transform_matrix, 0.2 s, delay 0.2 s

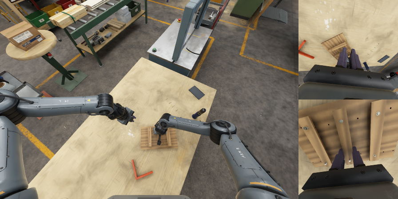R 338 -81 38, 0 0 -100, -4 100 0, 28. L 403 114 254, 8 -27 -96, 84 -50 21, 14. Base. Head 0 64. Camera 222 0 931, 44 0 -90, 0 -100 0
right matrix: -0.999 -0.041 -0.003 0.338 -0.041 0.999 -0.003 -0.081 0.003 -0.003 -1.000 0.038; gripper: 0.028
left matrix: 0.541 0.837 0.080 0.403 0.820 -0.503 -0.274 0.114 -0.189 0.214 -0.958 0.254; gripper: 0.014
base: 0.000 0.000 0.000
head: 0.002 1.118

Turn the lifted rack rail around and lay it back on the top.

right matrix: -0.999 -0.041 -0.003 0.338 -0.041 0.999 -0.003 -0.079 0.003 -0.003 -1.000 0.038; gripper: 0.000
head: 0.004 1.118
